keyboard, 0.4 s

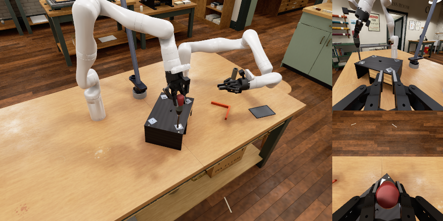R 75 601 750, 24 91 -35, -84 0 -55, 35. L 339 691 997, -99 6 -15, -15 0 99, 18. Camera 932, 1 66 75, 100 -2 0

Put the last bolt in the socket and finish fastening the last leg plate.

R> a1 f6 x10
